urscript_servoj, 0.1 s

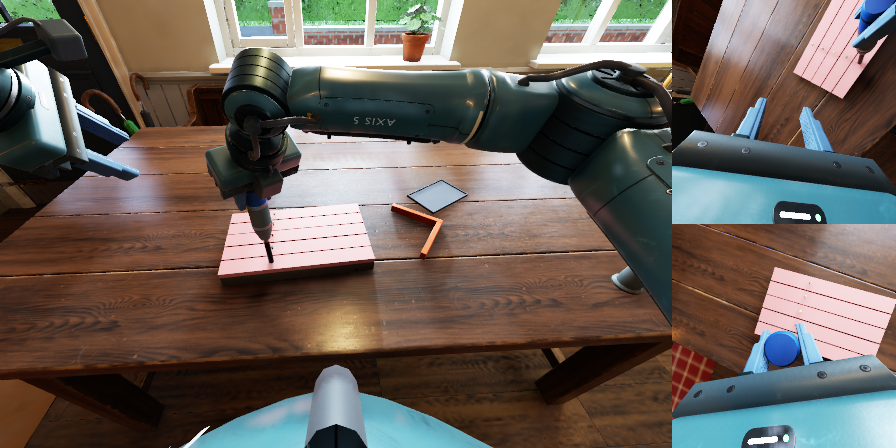R joints 101 3 -88 90 -102 74 -127, 468 135 192, 39 30 -87, 61 -79 0, 35. L joints 94 76 -63 124 -97 83 -22, 451 298 278, 63 -11 -76, -74 -38 -56, 48. Torso joints 278. Base. Head 0 42. Camera 112 0 452, 74 0 -67, 0 -100 0
servoj([1.7667, 0.0527, -1.5338, 1.5744, -1.7858, 1.2890, -2.2160]) # right
rq_move(175) # right
servoj([1.6338, 1.3281, -1.0986, 2.1713, -1.6879, 1.4532, -0.3757]) # left
rq_move(143) # left
set_torso([0.278])
set_base([0.000, 0.000, 0.0000])
set_head([0.0003, 0.7323])

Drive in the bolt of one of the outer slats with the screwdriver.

servoj([1.7599, 0.0517, -1.5404, 1.5741, -1.7902, 1.2844, -2.2147]) # right
rq_move(208) # right
servoj([1.6333, 1.3273, -1.0990, 2.1692, -1.6880, 1.4528, -0.3770]) # left
set_head([0.0001, 0.7350])
